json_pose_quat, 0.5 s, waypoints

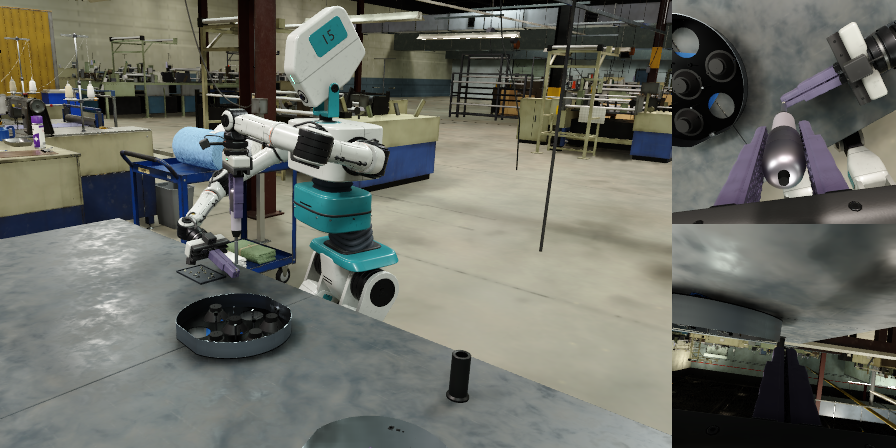R 417 85 834, -27 91 -32, -96 -29 0, 2. L 411 97 1021, 1 0 -100, -10 -100 0, 36. Base. Camera 932 1531 1409, -49 -83 -27, -86 50 3
{"right": {"position": [0.417, 0.085, 0.834], "rotation": [0.348, -0.652, 0.484, 0.468], "gripper": 0.002}, "left": {"position": [0.411, 0.097, 1.021], "rotation": [0.002, 0.999, -0.049, 0.007], "gripper": 0.036}, "base": [0.000, 0.000, 0.000]}

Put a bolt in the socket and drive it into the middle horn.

{"right": {"gripper": 0.000}, "left": {"position": [0.413, 0.098, 1.005], "rotation": [0.002, 0.998, -0.062, 0.007], "gripper": 0.000}}
